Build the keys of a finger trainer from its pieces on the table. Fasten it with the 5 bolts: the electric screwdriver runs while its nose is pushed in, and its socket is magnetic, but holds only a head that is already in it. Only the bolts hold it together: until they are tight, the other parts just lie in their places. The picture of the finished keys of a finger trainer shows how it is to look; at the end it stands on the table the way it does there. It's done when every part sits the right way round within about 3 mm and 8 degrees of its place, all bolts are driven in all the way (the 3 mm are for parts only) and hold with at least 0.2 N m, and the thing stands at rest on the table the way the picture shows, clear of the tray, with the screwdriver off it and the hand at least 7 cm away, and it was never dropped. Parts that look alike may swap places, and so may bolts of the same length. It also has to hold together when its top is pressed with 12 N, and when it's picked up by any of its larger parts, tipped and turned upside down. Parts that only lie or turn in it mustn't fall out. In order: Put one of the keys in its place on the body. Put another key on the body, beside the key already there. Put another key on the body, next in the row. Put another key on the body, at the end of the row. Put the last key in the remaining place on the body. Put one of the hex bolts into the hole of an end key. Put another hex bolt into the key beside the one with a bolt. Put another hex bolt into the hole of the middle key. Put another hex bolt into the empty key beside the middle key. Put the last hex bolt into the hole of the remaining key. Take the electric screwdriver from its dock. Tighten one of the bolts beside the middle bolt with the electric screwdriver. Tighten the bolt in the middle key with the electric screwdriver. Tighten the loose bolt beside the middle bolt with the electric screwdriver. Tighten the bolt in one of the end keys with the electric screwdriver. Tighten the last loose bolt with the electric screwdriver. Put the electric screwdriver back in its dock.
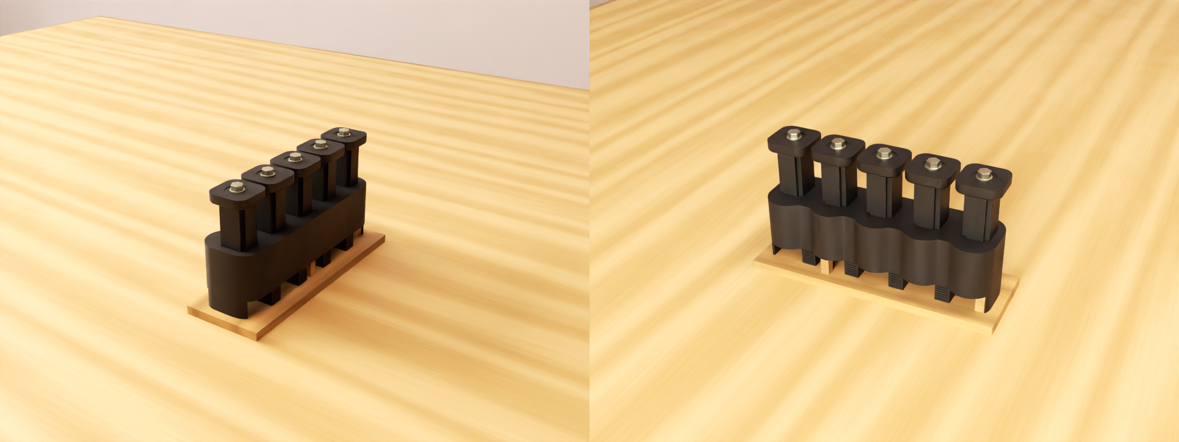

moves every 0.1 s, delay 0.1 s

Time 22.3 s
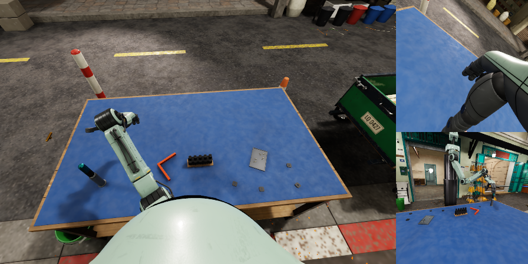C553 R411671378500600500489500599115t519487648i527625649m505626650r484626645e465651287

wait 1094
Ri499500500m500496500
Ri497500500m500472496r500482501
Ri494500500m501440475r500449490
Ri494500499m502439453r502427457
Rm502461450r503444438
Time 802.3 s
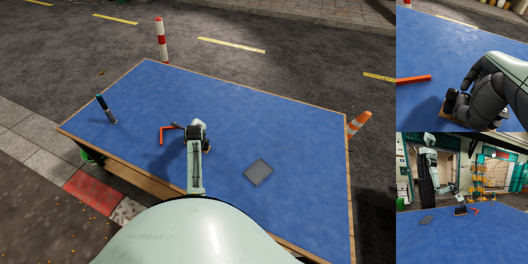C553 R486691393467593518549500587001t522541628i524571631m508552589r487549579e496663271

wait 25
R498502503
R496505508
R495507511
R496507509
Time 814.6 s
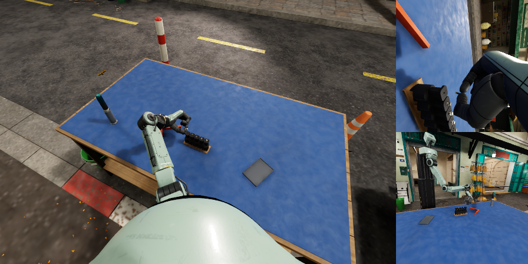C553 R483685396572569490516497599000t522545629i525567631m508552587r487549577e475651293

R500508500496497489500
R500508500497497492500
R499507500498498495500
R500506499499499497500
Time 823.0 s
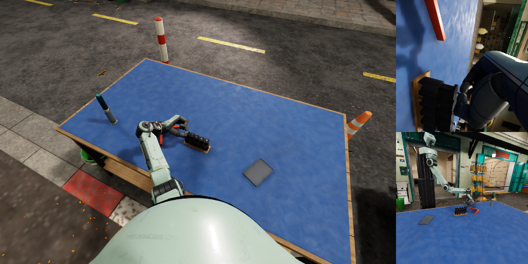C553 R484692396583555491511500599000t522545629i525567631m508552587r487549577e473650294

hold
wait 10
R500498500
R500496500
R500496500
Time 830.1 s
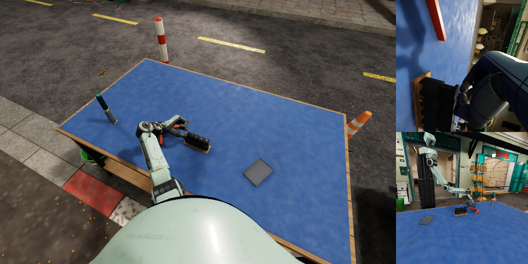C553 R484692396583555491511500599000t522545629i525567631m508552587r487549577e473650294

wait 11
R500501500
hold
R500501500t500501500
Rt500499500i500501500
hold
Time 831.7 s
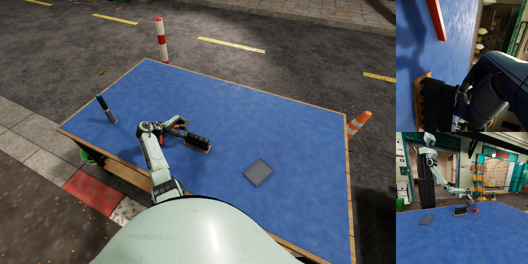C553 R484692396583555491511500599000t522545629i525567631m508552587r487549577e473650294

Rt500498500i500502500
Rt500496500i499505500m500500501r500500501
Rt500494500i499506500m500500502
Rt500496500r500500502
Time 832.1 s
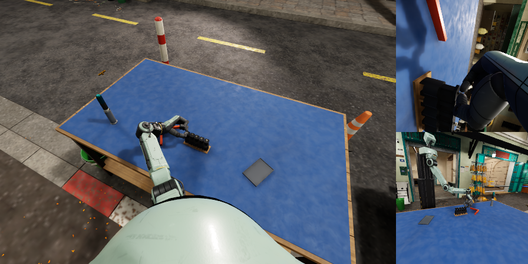C553 R484692396583555491511500599000t522543629i524569631m507552587r487549578e473650294

hold
Rm500500501
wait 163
R500498500
R500496500
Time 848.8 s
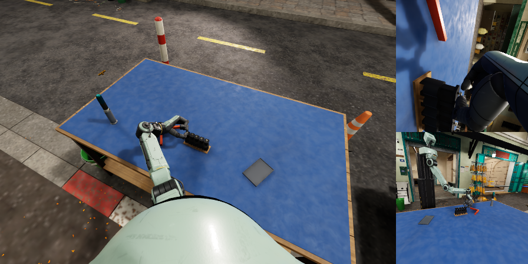C553 R484692396583555491511500599005t522539629i524574631m507552589r487549580e473650294

R500494500
R500492499
R500490499
R501489500
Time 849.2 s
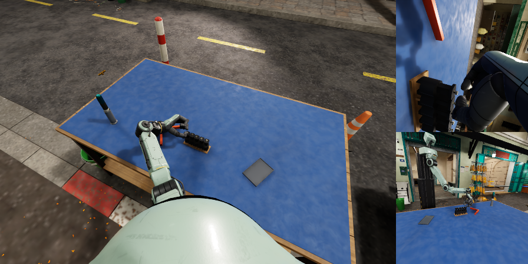C553 R484689396583555491511500599005t522539629i524574631m507552589r487549580e473650293

R500485501t500496500i500504499
R498479501t500493500i499507499
R495470501500499499500
R491462501501497499500
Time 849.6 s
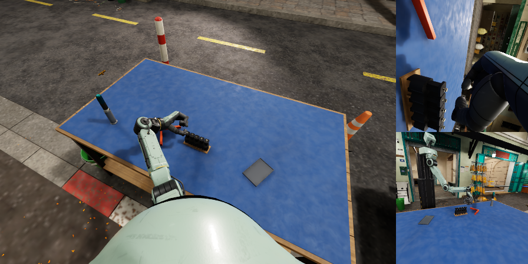C553 R483683396583555491511500599010t522535629i523577630m507552589r487549580e473650294

R484458502501495498500
R478458503501493497500
R471461504502491497500
R466464506502489497500
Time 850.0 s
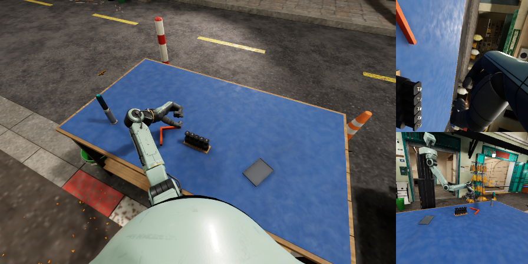C553 R476665398585553499502498600016t522532629i523581630m507552589r487549580e470649294

R462468506502488497500
R460471505502488496500
R459475505503487496500
R457478506503486496500
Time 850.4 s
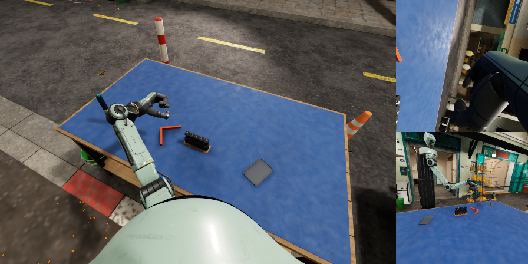C553 R460650401586549516484496599016t522532629i523581630m507552589r487549580e463647294

R456481507503486496500
R455483508503485496500
R455484508503485496500
R454485509503485497500
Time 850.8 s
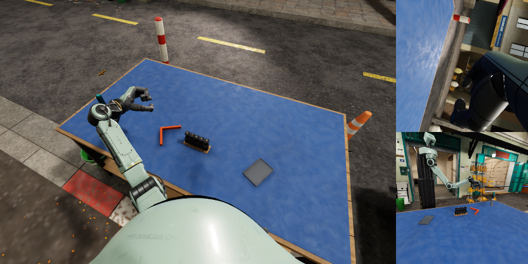C553 R440641404583542537463493593016t522532629i523581630m507552589r487549580e457644293

R454487509503484497500
R454487508503484496500
R454490507503484496500
R454491508503483496500
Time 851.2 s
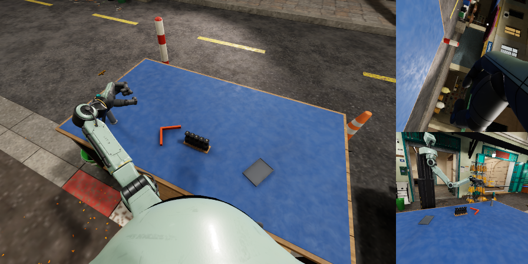C553 R419634409575535557442492581016t522532629i523581630m507552589r487549580e450641293

R453493509503483496500
R454495508503483497500
R454496507503483497500
R454497507503483496500
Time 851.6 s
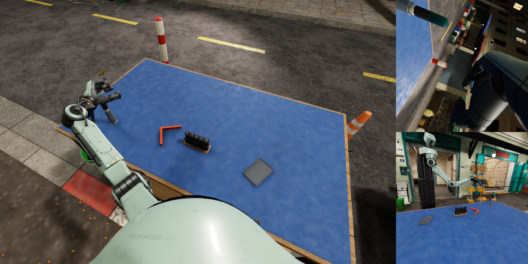C553 R394630413558527577422493562016t522532629i523581630m507552589r487549580e445636294

R455498508503483496500
R455499509503483497500
R454501509503483497500
R455504508503484496500
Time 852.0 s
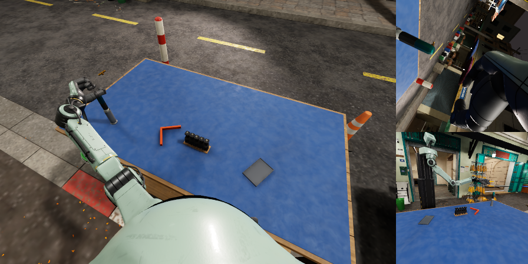C553 R376629417542520589410495544016t522532629i523581630m507552589r487549580e441632296

R461507508502486497500
R469508507501488498500
R480509505501491499500
R489510503500495499500
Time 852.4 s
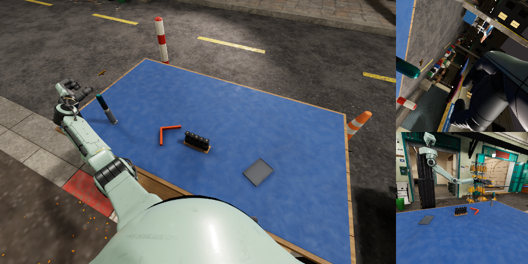C553 R357631420524515596403499525016t522532629i523581630m507552589r487549580e436623300

R496507502500497500500
R499503501
hold
hold
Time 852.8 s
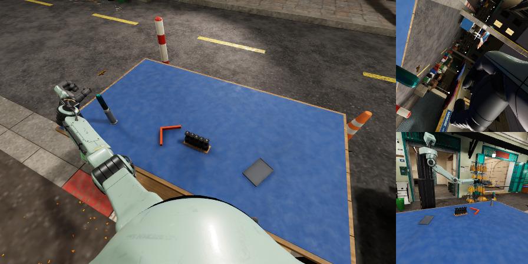C553 R354633421520514597402500520016t522532629i523581630m507552589r487549580e436622301

hold
hold
R500504500e500506500
R500509500e499512500
R500515500e500517500
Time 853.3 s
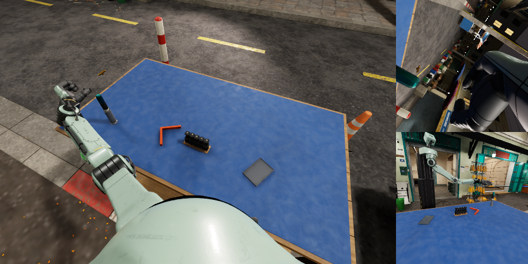C553 R354633421519514597402499520016t522532629i523581630m507552589r487549580e436622301

R500519501e500520500
R500524500e500525500
R500528500e500529500
R500531500e499533500
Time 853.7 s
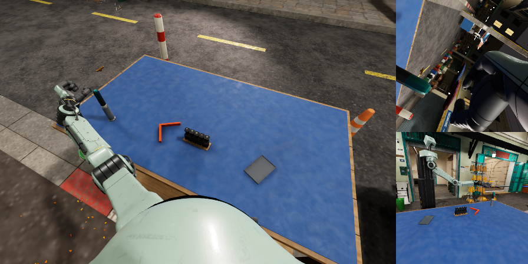C553 R354633421519514597402500520016t522532629i523581630m507552589r487549580e436622301

R500534500e499538501
R500535501e499543501
R499534501e498547501
R499533501e497550502
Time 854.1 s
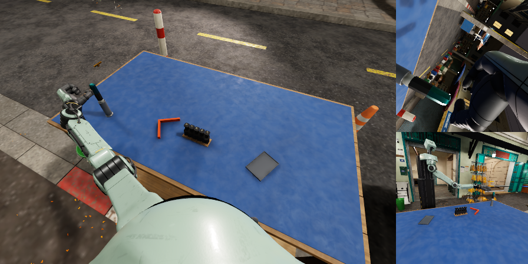C553 R354638420518514597402499519016t522532629i523581630m507552589r487549580e436623301

R498531502e496553502
R498527503e496553502
R498524503e495552502
R498520502e495550502
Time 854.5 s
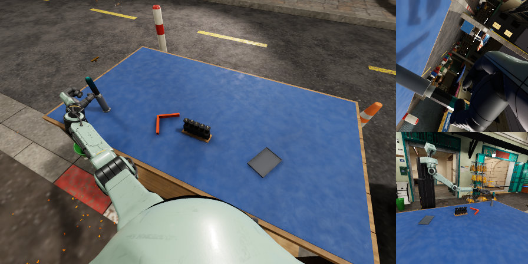C553 R354642420518514597402499518016t522532629i523581630m507552589r487549580e437624301

R497514502e495544502
R497508503e495536503
Re495527502
Re496519502
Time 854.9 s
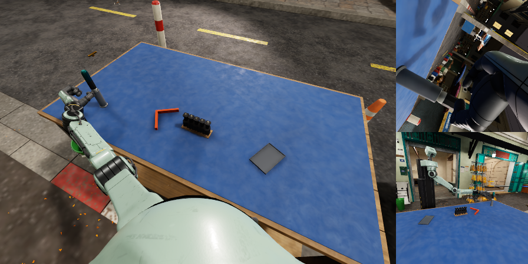C553 R354637421518514597402499519016t522532629i523581630m507552589r487549580e436624301

hold
hold
hold
hold
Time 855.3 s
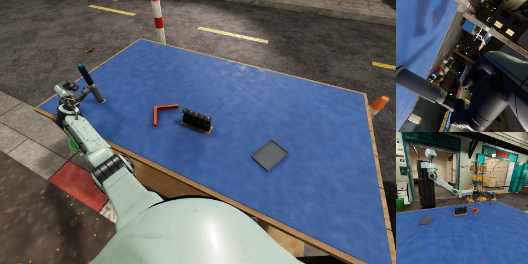C553 R354633421519514597402499520016t522532629i523581630m507552589r487549580e436622301

Rt500499501i500502503m500500501
Rt501491511i499512513m500502516r500499507
Rt501477519i500528520m498518542r499503533
Rt501467518i502537514m497554555r497537561
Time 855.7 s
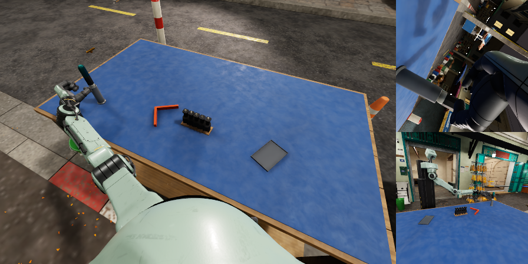C553 R354633421519514597402500520020t522529632i522585636m508552594r487548581e436622301

Rt498467508i505530504m498568541r496568556
Rt497478500i505515499m500553517r499566530
Rm501525501
Rt498496499m500508500r501517498
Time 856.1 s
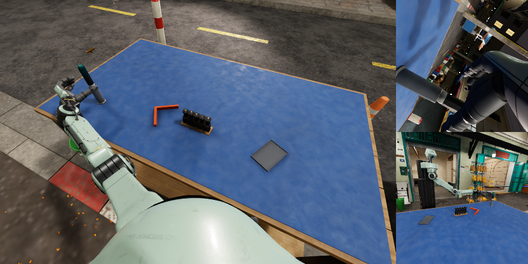C553 R354633421519514597402500520111t521491649i526625649m505617650r483607647e436622301

Rm500503500r500510499
hold
hold
hold
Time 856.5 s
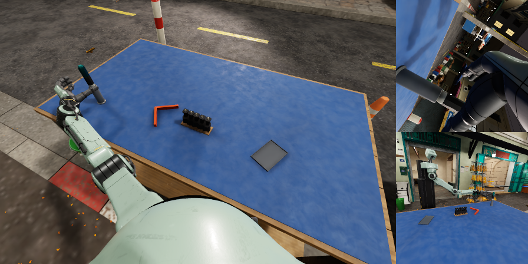C553 R354633421519514597402500520115t519487648i527623650m505625650r484626646e436622301

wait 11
Rt500506501i500498500m500499500r500498500
R501499504t500509501i500495500m500495500r500495500
R502499509t500511501i500493500m500492500r500492500
R502499514t500511500i500494499m500490500r500490500
R503499517t500511500m500489500r500489500
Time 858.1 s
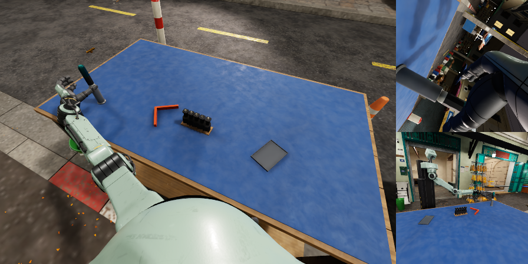C553 R354633423519514597402500520103t520496649i527616652m505621650r484621646e435620303

R503500518t500511500i500495499m500489500r500489500
R502500516t500511500i500493500m500489500r500489500
R502500512t500506500i500490500m500489500r500490500
R501500508t500503500i500490500m500490500r500490500
